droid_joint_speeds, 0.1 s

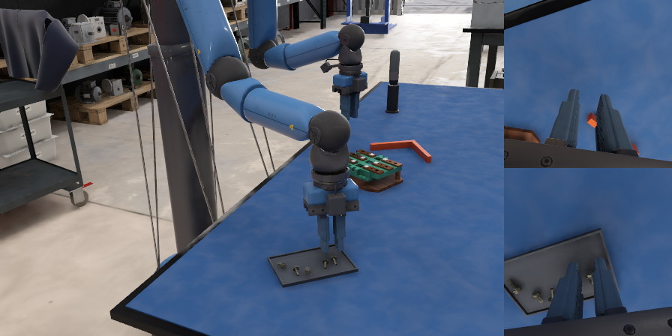R joints 24 23 65 -2 -84 29, 543 -429 32, 5 -7 -100, 80 60 0, 18. L joints -9 -10 118 1 -108 -17, 365 168 97, 0 -1 -100, 44 90 -1, 22. Torso joints 716. Base. Camera 852 -1228 559, -47 79 -39, 87 49 -6

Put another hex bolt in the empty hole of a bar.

[0.00, 0.02, -0.10, 0.00, 0.08, 0.00, 0.81, 0.00, 0.00, 0.00, 0.00, 0.00, 0.00, 0.76, 0.000, 0.000, 0.000, 0.00]
